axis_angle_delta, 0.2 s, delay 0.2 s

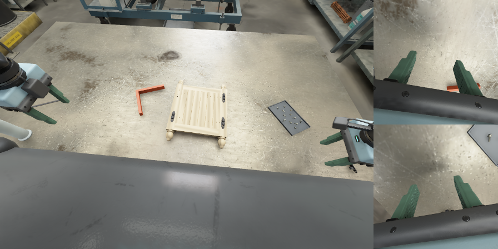R 352 -440 826, 0 -1 -100, 99 -15 0, 62. L 377 418 914, 0 1 -100, 100 0 0, 66. Base. Head 5 63. Camera 191 6 1252, 46 4 -89, 10 -100 0

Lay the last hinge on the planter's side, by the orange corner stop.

right position: -1.8 -9.3 -0.4; rotation: 0.04 0.00 1.00 14.0; gripper: 6.5
base: 0.0 0.0 0.0
